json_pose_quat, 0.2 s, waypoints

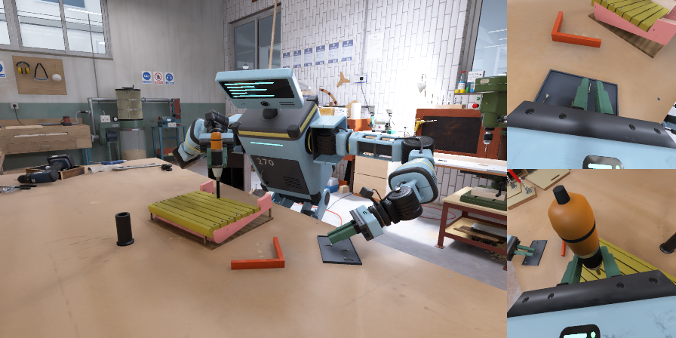R 605 100 975, 60 57 -57, 69 -73 0, 35. L 512 450 792, 46 -74 -50, -85 -53 -1, 13. Base. Camera 1240 719 1153, -78 -59 -22, -60 80 0
{"right": {"position": [0.605, 0.100, 0.975], "rotation": [0.173, -0.822, -0.328, -0.432], "gripper": 0.035}, "left": {"position": [0.512, 0.450, 0.792], "rotation": [0.241, 0.755, -0.423, 0.439], "gripper": 0.013}, "base": [0.000, 0.000, 0.000]}

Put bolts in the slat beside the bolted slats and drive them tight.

{"right": {"position": [0.603, 0.179, 0.971], "rotation": [0.228, -0.773, -0.426, -0.413], "gripper": 0.000}, "left": {"position": [0.513, 0.450, 0.792], "rotation": [0.240, 0.758, -0.423, 0.436]}, "base": [-0.001, 0.000, -0.001]}
